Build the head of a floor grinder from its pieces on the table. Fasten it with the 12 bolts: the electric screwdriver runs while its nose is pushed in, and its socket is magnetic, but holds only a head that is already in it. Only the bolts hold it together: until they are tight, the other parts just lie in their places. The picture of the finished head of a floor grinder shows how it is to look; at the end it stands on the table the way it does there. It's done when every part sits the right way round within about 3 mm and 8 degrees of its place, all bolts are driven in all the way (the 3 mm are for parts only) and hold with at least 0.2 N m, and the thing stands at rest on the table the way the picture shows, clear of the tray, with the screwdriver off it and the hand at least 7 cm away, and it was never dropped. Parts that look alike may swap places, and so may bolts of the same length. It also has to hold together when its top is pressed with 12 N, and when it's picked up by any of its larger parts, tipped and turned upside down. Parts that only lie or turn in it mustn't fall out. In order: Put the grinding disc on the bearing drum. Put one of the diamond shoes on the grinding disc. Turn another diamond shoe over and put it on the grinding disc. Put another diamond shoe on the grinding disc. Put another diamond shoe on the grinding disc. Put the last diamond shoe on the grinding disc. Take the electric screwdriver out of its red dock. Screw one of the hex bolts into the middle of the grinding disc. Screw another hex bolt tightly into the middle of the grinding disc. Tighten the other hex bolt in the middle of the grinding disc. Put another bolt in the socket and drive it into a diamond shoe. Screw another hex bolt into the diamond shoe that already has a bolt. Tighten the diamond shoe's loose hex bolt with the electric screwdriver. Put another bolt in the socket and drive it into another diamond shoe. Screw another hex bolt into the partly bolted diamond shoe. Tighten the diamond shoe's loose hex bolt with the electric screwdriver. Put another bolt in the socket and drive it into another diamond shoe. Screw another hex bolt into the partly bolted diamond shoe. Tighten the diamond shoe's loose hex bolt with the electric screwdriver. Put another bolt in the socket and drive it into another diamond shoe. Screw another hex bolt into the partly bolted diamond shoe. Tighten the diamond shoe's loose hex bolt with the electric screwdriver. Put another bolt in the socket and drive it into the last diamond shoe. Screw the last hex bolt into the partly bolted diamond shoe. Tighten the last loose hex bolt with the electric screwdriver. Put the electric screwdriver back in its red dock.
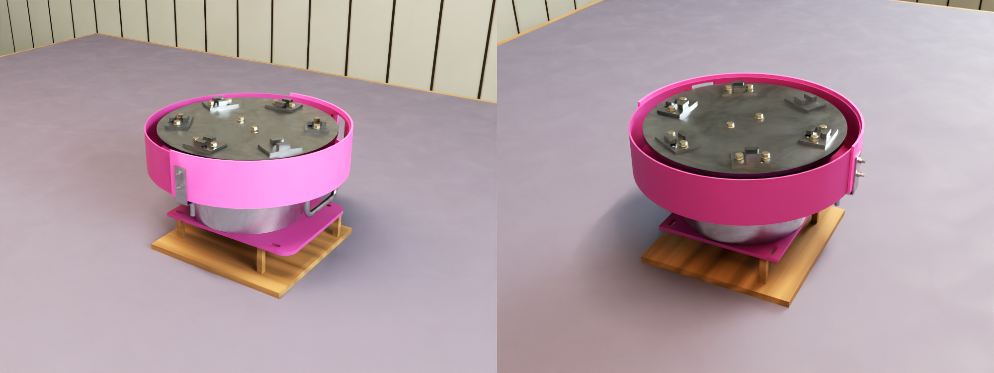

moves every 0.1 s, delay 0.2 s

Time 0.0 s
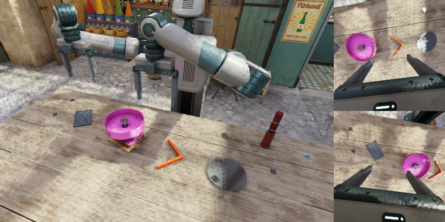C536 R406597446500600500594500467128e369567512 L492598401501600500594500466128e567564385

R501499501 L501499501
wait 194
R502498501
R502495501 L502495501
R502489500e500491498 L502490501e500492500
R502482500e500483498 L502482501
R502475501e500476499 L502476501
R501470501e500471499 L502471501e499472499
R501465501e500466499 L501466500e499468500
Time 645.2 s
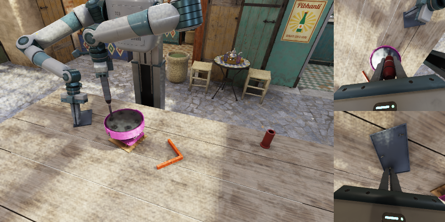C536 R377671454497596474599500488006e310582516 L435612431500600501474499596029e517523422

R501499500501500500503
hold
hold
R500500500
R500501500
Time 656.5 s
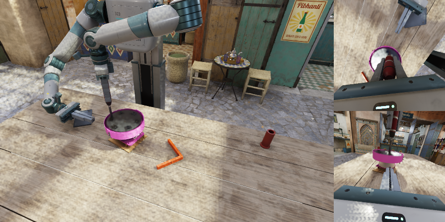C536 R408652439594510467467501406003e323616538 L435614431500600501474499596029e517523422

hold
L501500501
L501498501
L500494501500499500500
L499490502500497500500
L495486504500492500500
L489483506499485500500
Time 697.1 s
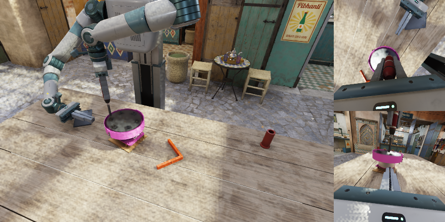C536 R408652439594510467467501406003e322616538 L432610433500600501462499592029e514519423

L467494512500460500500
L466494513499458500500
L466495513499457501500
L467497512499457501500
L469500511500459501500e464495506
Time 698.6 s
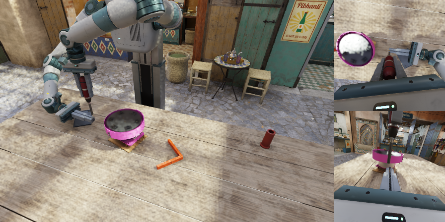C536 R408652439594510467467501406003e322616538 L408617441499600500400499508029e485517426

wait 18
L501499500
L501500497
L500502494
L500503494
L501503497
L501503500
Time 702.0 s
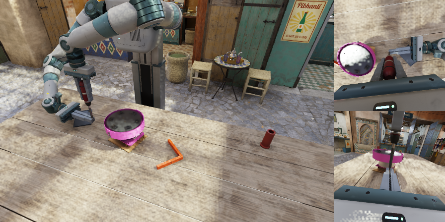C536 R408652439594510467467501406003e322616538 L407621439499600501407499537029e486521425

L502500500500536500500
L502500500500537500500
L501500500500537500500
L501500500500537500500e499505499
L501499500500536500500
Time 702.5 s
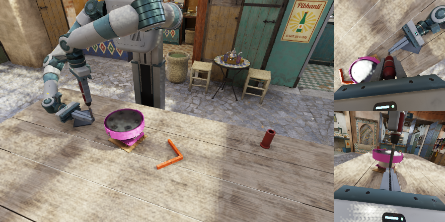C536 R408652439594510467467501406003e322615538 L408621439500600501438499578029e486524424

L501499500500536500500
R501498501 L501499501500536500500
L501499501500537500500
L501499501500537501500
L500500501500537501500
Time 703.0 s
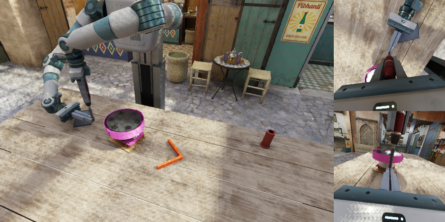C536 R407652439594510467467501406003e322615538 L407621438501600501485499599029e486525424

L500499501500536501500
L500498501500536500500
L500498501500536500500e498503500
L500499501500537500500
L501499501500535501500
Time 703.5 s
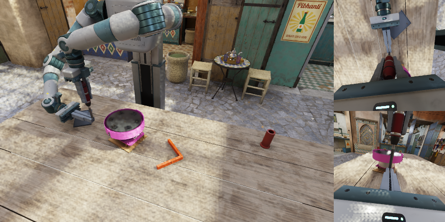C536 R407652439594510467467501406003e322615538 L407621438501600501542499591029e486528423

L501498501500525501500
hold
hold
hold
hold
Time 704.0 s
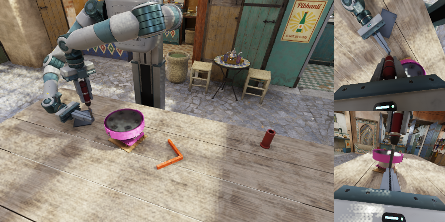C536 R407652439594510467467501406003e322615538 L407621438501600501572499570029e487529423

hold
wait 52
R501499500500500500514
R501499500500500500506
R500500501501500500497 L502497500
R495500503503500500504 L502493500500499500500
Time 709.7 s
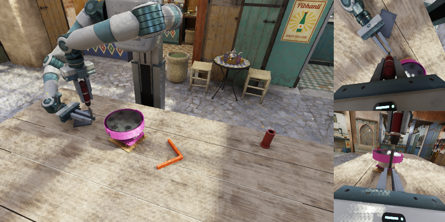C536 R407652439594510467467501406017e322615538 L407621439500600501572499569029e487529423

R488501506507500500500 L504488500500497500500
R481502511514501501500 L509480499500491500500
R477503516522501501500 L517474498500483500500
R479503519530503501500 L526468494500473500500
R484503521536504501497 L534466491500465500500e534475501
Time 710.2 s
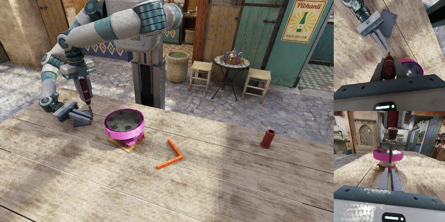C536 R403653441594513468466510406012e320613539 L408617438501600501568499573029e488527423

R490504522540506501509 L540469484500460500500
R493504523541507502500 L544475478501458500500
R494503523541509503500e477459492 L547483470501459500500
R493503523541510503497 L548490464500460499500
R493503523541511503500 L546498462500464499500e541497503
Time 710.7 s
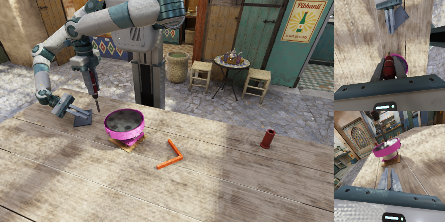C536 R397654450591532473459559431011e307597541 L424605430500600501518499598029e507517423

R494503524541513504505 L541503465500468499500
R494503524541514505500 L531507474500477500500
R493503524540515505497 L521509483499485500500
R493503523539516505500 L511510491499492500500
R492503523539518506507 L505508496
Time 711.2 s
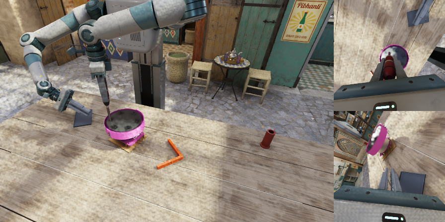C536 R395656459585548479448582477009e301584538 L438606418500600502478498598029e520517424

R492503523538519507500e496455477 L502505499
R492503523538520508500
R493502523537521509497
R493502524536522510500e504457473
R492502524535523510503e505464478
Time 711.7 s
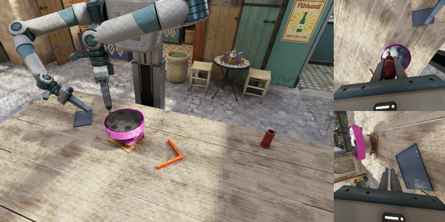C536 R391658469576564489445572541005e298563529 L440609416500600501473499596029e522518424

R491502524534524511500e505472483
R492502524534525511500e505478485
R492503523532526512500e505483487
R493505522530525512500e505489488
R494508518526523512500e505496489
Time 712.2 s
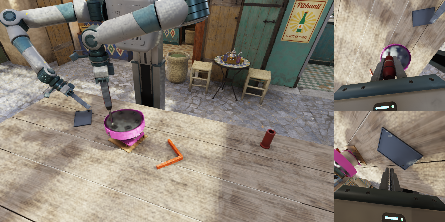C536 R388659478564577500460534585005e299550523 L440610416500600501473499596029e522518424

R496513514521519510500e505505490 L501498501
R498515509516515508500e505511492
R499515505511510506500e504514494
R500512503507506504500
hold
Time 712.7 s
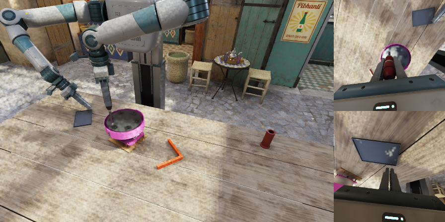C536 R386663483555583508480504598005e300550520 L440609416500600501473499596029e522518424

R501503501501502501500
hold
hold
hold
hold
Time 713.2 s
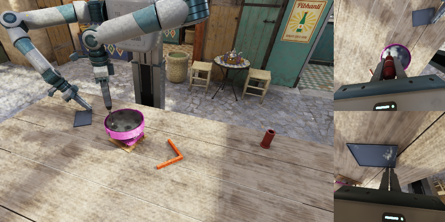C536 R386666484553584509485499599005e301553518 L440609416500600501473499596029e522518424

hold
hold
hold
hold
hold
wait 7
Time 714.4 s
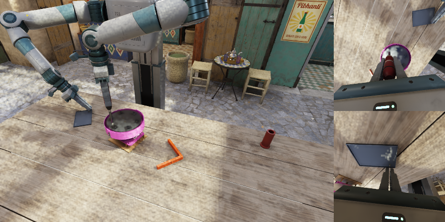C536 R386666484553584509485500599005e301553518 L440609416500600501473499596029e522518424

hold
hold
hold
hold
hold
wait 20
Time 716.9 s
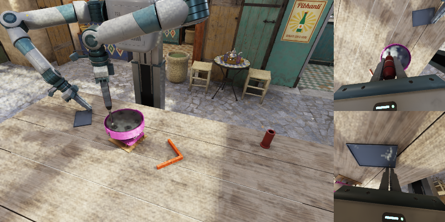C536 R386666484553584509485500599005e301553518 L440609416500600501473499596029e522518424

hold
hold
hold
hold
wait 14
L501500500
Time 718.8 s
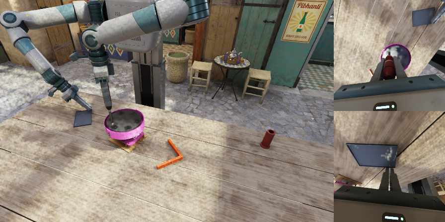C536 R386666484553584509485500599005e301553518 L440609416500600501473499596029e522518424

L501501500
L500503500
L500503500
hold
L501502501
L501501501
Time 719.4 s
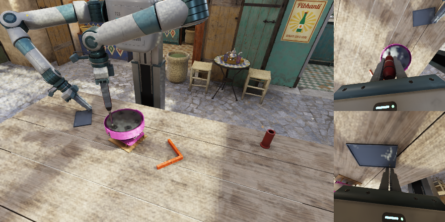C536 R386666484553584509485500599005e301553518 L440611416500600501473499596029e521519423

L501501501
L501500501
L501500501
hold
hold
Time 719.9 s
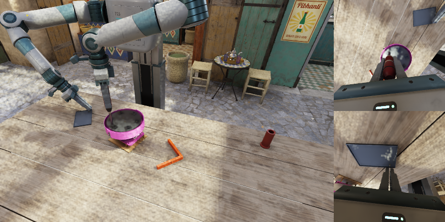C536 R386666484553584509485500599005e301553518 L440612415500600501473499596029e521520423

hold
hold
hold
hold
hold
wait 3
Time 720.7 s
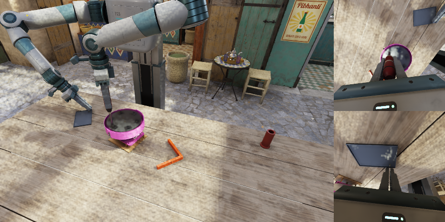C536 R386666484553584509485500599005e301553518 L440612416500600501473499596029e521520423

L501500500
hold
L501501501
L500501501
hold
L500500500
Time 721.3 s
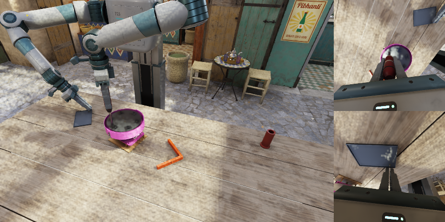C536 R386666484553584509485500599005e301553518 L440613415500600501473499596029e521520423

L501499500
L502499501
hold
L501499502
hold
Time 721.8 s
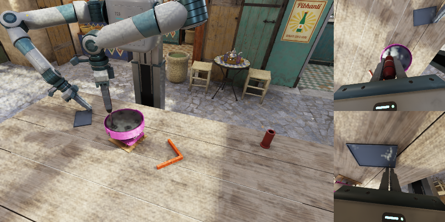C536 R386666484553584509485500599005e301553518 L440613415500600502473498596029e521521423

L499499501
hold
L500499500
hold
L501500500
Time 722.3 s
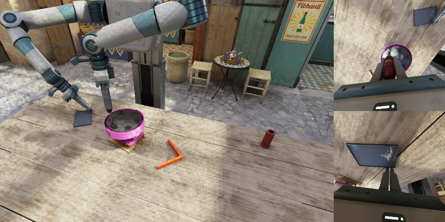C536 R386666484553584509485500599005e301553518 L440613416500600501473499596029e521520423

hold
hold
hold
hold
hold
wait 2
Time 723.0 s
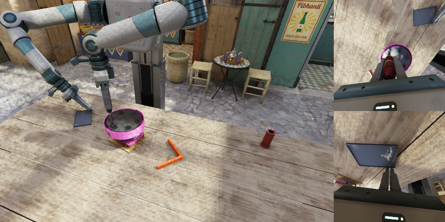C536 R386666484553584509485500599005e301553518 L440613415500600502473499596029e521521423

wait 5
L501500501
L501499501
L501499502
L501498502
hold
hold
L501499501
hold
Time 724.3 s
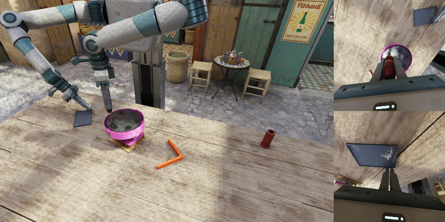C536 R386666484553584509485500599005e301553518 L440613416500600501473499596029e521520423

L501500501
hold
L501501501
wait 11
L502501501
hold
L502502501
hold
hold
L501502501
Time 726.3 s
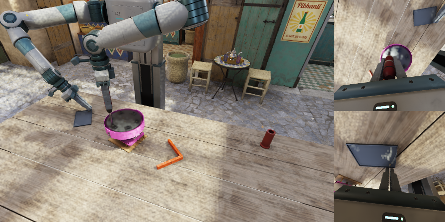C536 R386666484553584509485500599005e301553518 L440613416500600501473499596029e522521423

L501503501
hold
hold
hold
hold
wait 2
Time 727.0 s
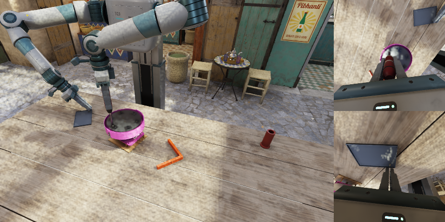C536 R386666484553584509485500599005e301553518 L440614416500600501473499596029e521521423

L501503501
hold
hold
hold
hold
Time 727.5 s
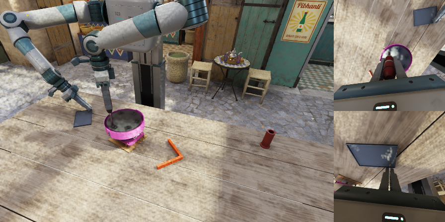C536 R386666484553584509485500599005e301553518 L440614416500600501473499596029e521521423

L502502501
hold
hold
hold
hold
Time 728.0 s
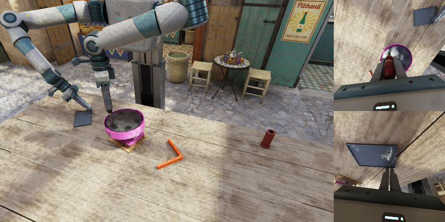C536 R386666484553584509485500599005e301553518 L440614416500600501473499596029e521521423

hold
hold
hold
hold
hold
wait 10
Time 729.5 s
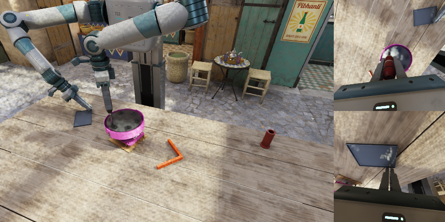C536 R386666484553584509485500599005e301553518 L440614416500600501473499596029e522521423

hold
hold
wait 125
Re499505502
R502501500
R502503500500501500500e499512505
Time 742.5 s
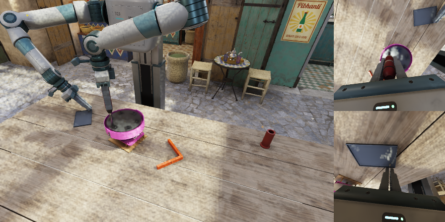C536 R386666484553584509485500599005e301553518 L440614416500600501473499596029e522521423

R503505500500502500500
R503507500e499515506
R503507501
R501506501e499514506
Re498512507
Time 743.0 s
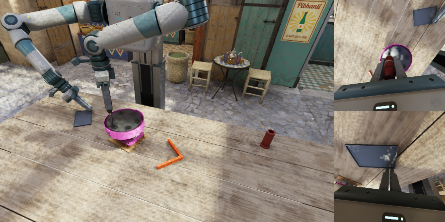C536 R387668484554584508486499599005e301556520 L440614416500600501473499596029e522521423

R499502500
R497500498
R495500497500500503500e500502501
R494500497499500508500e502499496
R495501498498500514500e504499492
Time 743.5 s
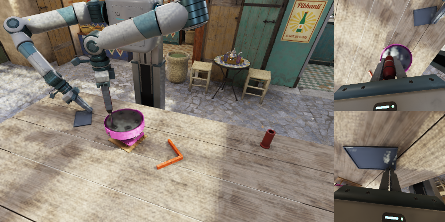C536 R386670483554584508486500599005e300560522 L440614416500600501473499596029e522521423

R496501497497500519500e507501487
R496501497496500522500
R496502496496500522500
R497501496496501518500e512506480
R498500497498501512500e507510490
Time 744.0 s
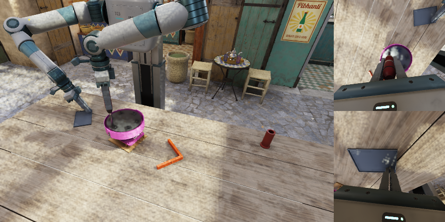C536 R384670482537593506486499599005e302560519 L440614416500600501473499596029e522521423

R500499499499501507500
hold
R501499501499500501504
hold
R501500501
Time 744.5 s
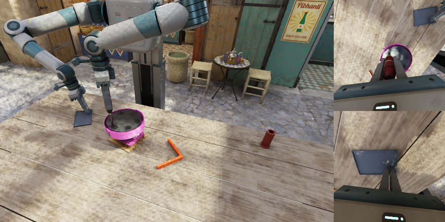C536 R383671481520598503487499599007e305563515 L440614416500600501473499596029e522521423

hold
R501501500
R501502500
hold
R501501501
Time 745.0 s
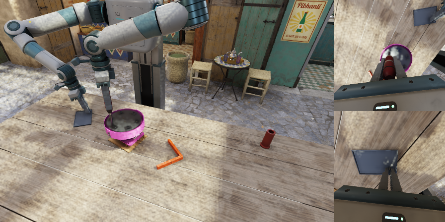C536 R383671481520598502487500599008e305563515 L440614416500600501473499596029e522521423

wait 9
R501500501
R501499501
hold
hold
hold
R500499501500500500497
hold
hold
